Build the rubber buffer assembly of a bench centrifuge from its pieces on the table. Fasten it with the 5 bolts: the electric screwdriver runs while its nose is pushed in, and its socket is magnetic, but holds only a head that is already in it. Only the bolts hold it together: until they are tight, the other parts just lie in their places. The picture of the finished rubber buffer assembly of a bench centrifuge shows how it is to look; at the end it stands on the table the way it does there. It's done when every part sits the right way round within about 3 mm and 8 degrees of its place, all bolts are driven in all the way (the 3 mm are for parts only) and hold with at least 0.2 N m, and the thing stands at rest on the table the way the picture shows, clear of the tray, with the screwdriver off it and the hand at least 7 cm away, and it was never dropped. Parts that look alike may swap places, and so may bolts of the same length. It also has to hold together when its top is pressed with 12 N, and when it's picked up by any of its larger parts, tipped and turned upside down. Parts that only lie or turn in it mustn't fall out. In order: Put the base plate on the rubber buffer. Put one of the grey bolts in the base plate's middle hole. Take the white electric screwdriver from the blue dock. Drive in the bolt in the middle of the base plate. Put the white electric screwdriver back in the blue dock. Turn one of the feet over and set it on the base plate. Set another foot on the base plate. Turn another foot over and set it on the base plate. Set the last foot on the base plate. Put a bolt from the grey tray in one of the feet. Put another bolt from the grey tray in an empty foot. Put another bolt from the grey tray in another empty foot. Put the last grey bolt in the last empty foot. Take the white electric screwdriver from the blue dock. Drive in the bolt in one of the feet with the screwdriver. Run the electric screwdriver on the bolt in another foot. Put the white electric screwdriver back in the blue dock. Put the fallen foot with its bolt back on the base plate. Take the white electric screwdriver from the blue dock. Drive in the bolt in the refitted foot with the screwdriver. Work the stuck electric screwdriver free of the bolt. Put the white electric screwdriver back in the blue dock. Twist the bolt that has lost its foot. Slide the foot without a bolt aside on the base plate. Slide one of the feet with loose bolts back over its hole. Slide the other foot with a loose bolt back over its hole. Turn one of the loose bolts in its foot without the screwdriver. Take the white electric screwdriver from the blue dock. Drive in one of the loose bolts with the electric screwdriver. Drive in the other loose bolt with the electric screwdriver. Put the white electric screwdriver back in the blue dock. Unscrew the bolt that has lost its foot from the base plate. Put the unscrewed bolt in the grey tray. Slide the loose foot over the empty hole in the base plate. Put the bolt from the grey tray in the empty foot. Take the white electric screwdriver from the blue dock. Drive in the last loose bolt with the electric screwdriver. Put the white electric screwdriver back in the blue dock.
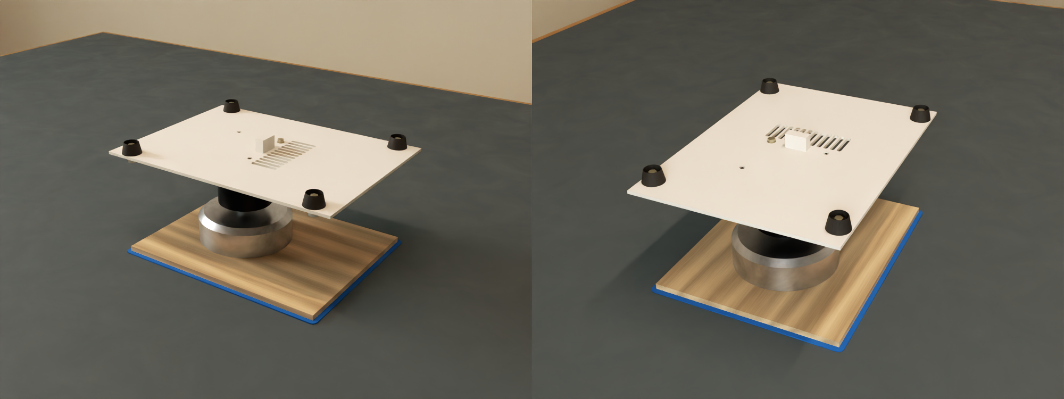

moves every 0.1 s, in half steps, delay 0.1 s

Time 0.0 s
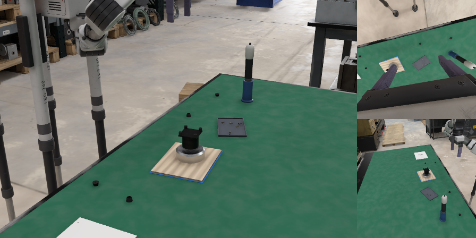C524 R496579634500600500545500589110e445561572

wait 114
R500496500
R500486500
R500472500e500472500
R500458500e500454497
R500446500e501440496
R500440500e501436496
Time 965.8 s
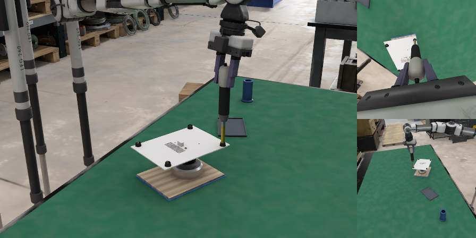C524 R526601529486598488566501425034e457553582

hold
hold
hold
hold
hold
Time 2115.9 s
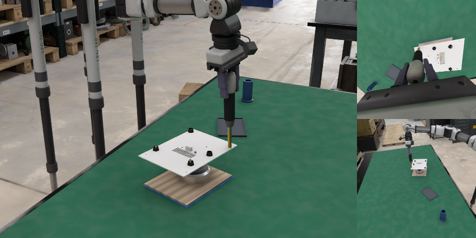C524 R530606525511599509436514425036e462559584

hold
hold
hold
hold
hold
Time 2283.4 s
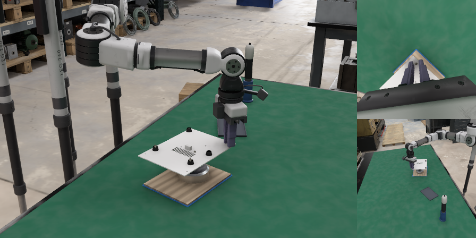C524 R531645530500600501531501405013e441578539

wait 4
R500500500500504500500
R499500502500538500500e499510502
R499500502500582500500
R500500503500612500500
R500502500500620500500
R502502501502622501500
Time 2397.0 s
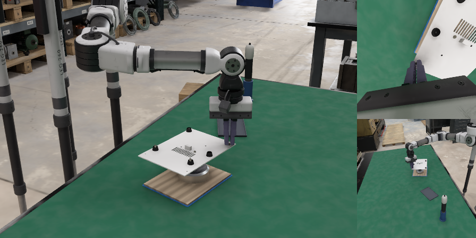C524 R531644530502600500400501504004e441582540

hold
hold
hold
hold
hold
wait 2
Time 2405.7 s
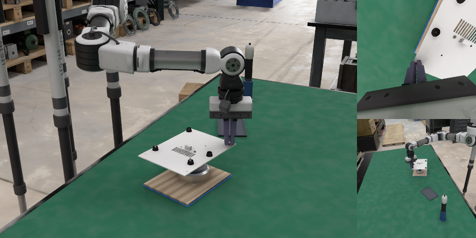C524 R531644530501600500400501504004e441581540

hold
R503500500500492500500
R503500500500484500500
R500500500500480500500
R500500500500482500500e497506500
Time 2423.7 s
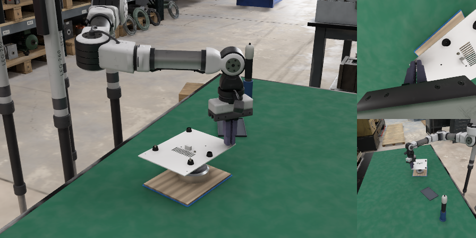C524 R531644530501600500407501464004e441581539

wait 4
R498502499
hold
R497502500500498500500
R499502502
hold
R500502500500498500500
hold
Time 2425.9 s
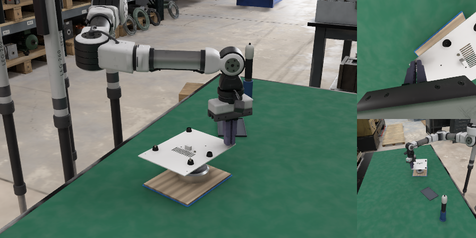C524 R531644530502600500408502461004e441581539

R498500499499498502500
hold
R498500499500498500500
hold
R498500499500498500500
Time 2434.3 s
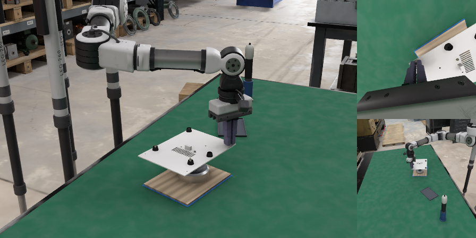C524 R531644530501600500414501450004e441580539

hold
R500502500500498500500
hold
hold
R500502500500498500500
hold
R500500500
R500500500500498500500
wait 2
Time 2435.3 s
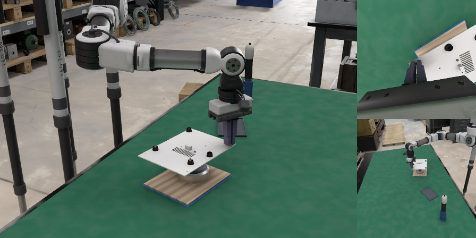C524 R531644530501600500414501448004e441580539

R500500500500498500500
hold
hold
R500500500500498500500
hold
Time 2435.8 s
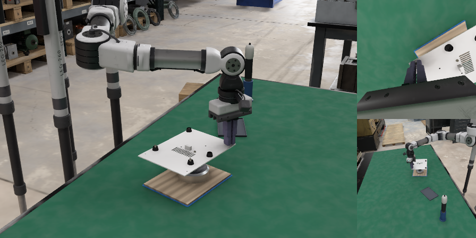C524 R531644530501600500415501448004e441580539

hold
hold
R500500500500498500500
hold
hold
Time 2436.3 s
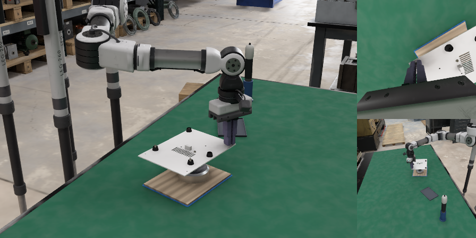C524 R531644530501600500415501447004e441580539

R500500500500498500500
hold
hold
hold
R500500500500498500500
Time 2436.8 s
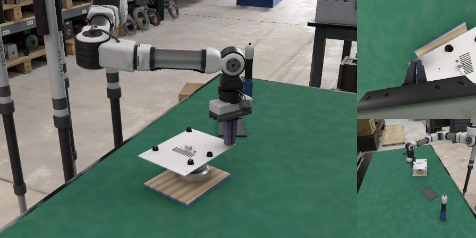C524 R531644530501600500416501446004e441580539

hold
hold
hold
R498500499500498500500
hold
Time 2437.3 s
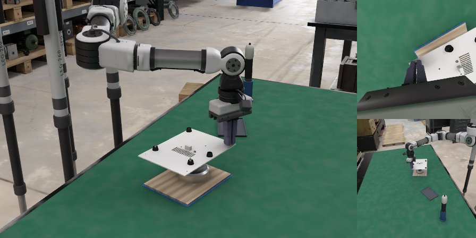C524 R531644530501600500416501446004e441580539

hold
hold
R500500500500498500500
hold
hold
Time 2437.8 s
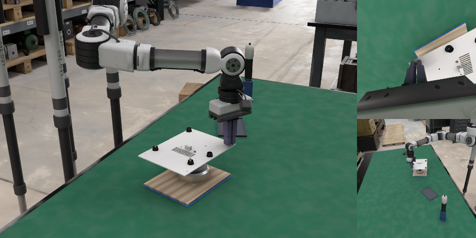C524 R531644530501600500417501445004e441580539

hold
R500500500500498500500
hold
hold
R500500500500498500500
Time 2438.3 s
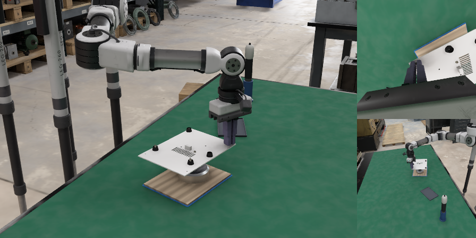C524 R531644530501600500417501444004e441580539

hold
hold
hold
R502500501500498500500
R500500500
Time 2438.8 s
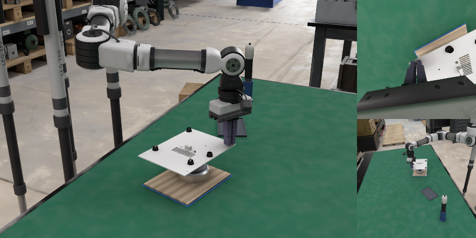C524 R531644530501600500418501443004e441580539

hold
hold
hold
R500502500500498500500
hold
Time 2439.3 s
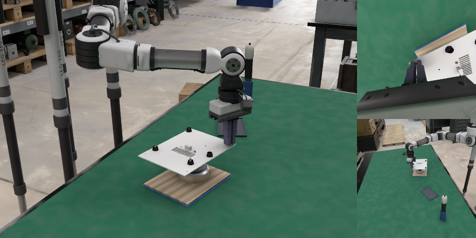C524 R531644530501600500418501443004e441580539

hold
hold
R500502500500498500500
hold
hold
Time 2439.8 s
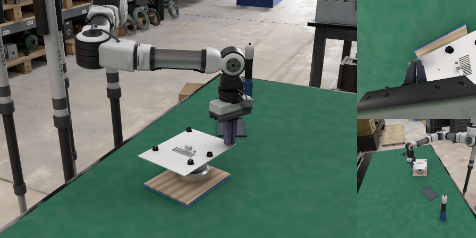C524 R531644530501600500419501442004e441580539

R500502500500498500500
hold
R500500500
hold
R500500500501498498500
hold
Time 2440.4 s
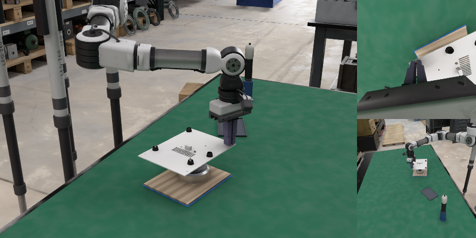C524 R531644530501600500419501441004e441580539

R498500499500498500500
hold
R500500500
hold
hold
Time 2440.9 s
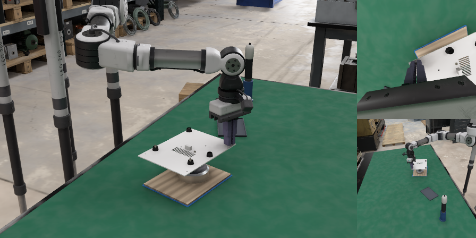C524 R531644530501600500420501440004e441580539

hold
hold
hold
hold
hold
R500500500500498500500
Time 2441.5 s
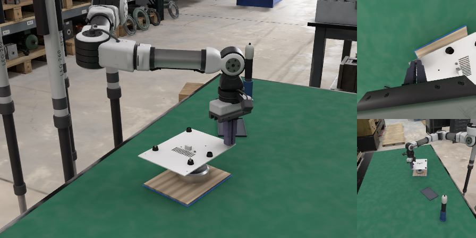C524 R531644530501600500420501440004e441580539

hold
hold
hold
R500502500500498500500
hold
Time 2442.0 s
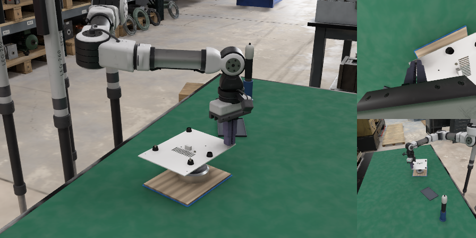C524 R531644530501600500420501440004e441580539

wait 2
R500502500500498500500
hold
R500500500
hold
R500500500500498500500
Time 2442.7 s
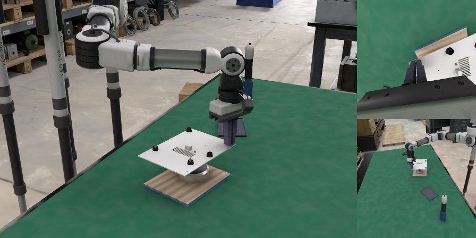C524 R531644530501600500421501439004e441580539

hold
hold
hold
R500500500500498500500
hold
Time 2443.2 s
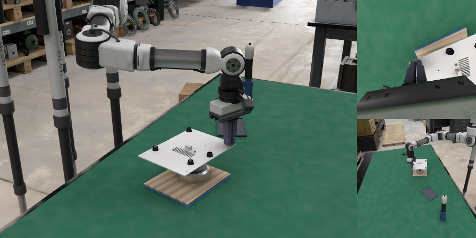C524 R531644530501600500422501438004e441580539

hold
hold
hold
R500500500500498500500
R502500501
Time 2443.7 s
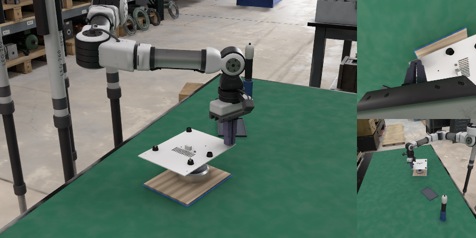C524 R531644530501600500422501437004e441580539

hold
R500500500
R500500500501498498500
hold
hold
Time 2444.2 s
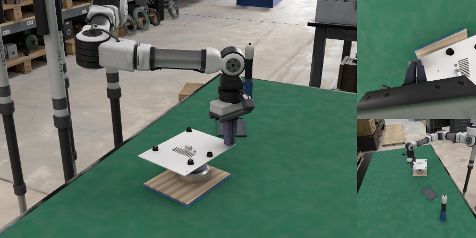C524 R531644530501600500423501437004e441580539

R498500499500498500500
hold
R500500500
hold
hold
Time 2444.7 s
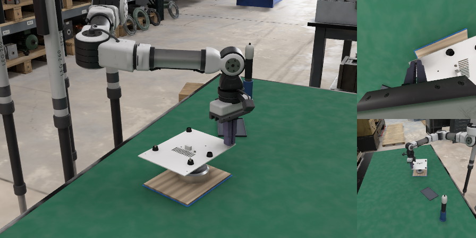C524 R531644530502600500423501436004e441580539

R500500500500498500500
hold
hold
hold
R500500500500498500500
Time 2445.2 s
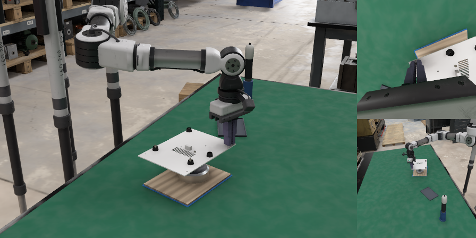C524 R531644530502600500424501435004e441580539

hold
hold
hold
hold
R500500500500498500500
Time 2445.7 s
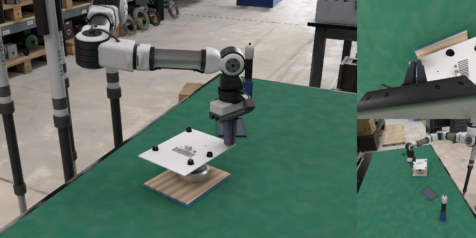C524 R531644530501600500424501435004e441580539

hold
R498502499
hold
R500502500500498500500
hold
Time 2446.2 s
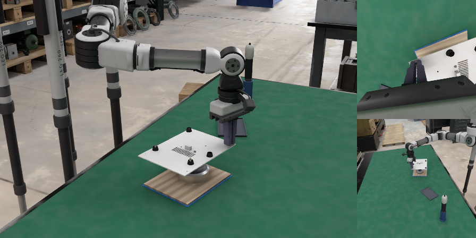C524 R531644530502600500425501434004e441580539

hold
hold
R499502502500498500500
hold
hold
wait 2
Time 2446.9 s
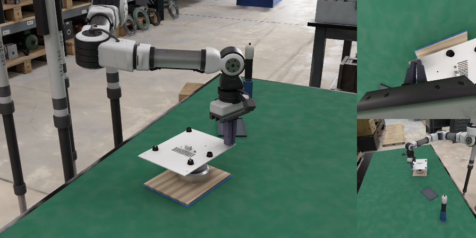C524 R531644530502600500426501433004e441580539

R499502502500498500500
R497502500
hold
R500500500
hold
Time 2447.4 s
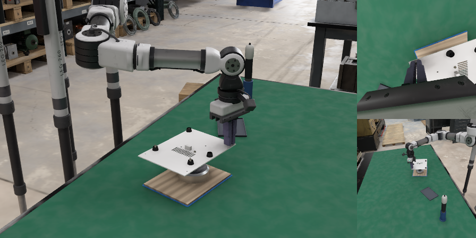C524 R531644530502600500426501433004e441580539

R500500500500498500500
hold
hold
hold
R500500500500498500500
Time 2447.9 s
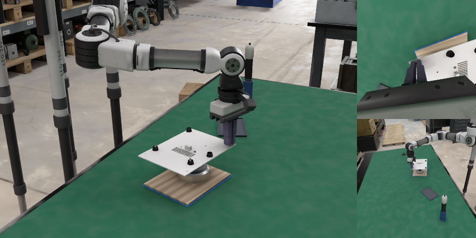C524 R531644530502600500427501432004e441580539

hold
hold
hold
R500502500500498500500
hold
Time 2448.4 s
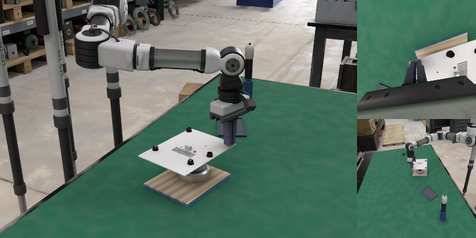C524 R531644530502600500427501432004e441580539

hold
hold
hold
R500502500500498500500
hold
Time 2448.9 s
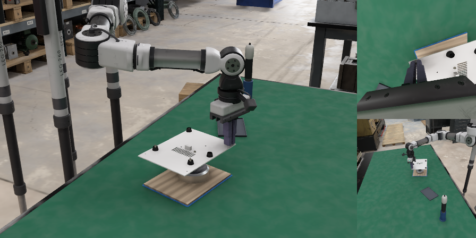C524 R531644530502600500428501431004e441579539

hold
hold
hold
R500502500500498500500
hold
hold
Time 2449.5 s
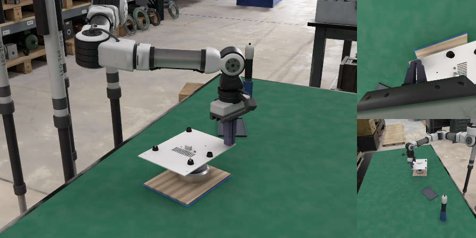C524 R531644530502600500429501430004e441579539

hold
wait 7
R500502500500498500500
hold
hold
hold
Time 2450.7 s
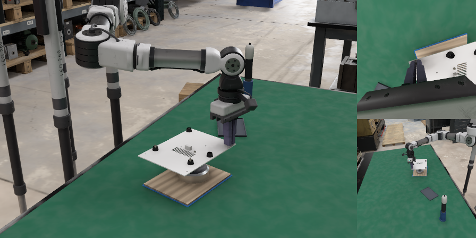C524 R531644530502600500429501429004e441579539

R500502500500498500500
hold
hold
R501502498
hold
R500500500500498500500
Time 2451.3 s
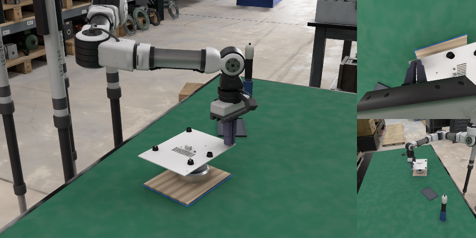C524 R531644530502600500430501429004e441579539

hold
hold
R498500499
hold
R498500499500498500500
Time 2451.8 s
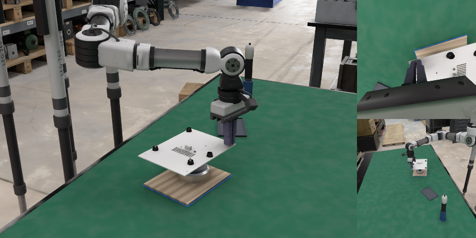C524 R531644530502600500431501428004e441579539

hold
hold
hold
hold
R498500499500498500500
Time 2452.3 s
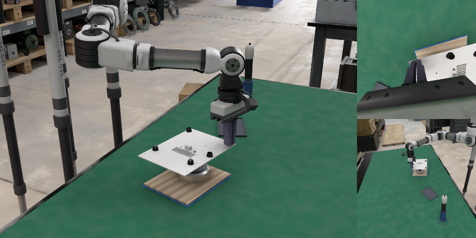C524 R531644530502600500431501427004e441579539

hold
hold
hold
R500500497
hold
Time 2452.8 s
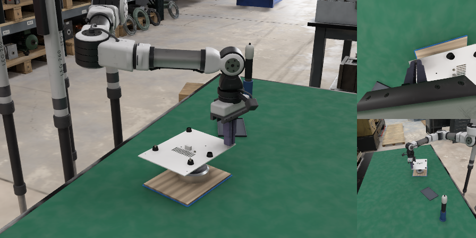C524 R531644530502600500432501427004e441579539

R500500497499498502500
hold
R500500500
hold
R501500498500498500500
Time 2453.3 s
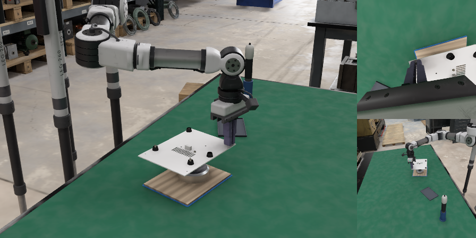C524 R531644530501600500432501426004e441579539

hold
hold
hold
hold
hold
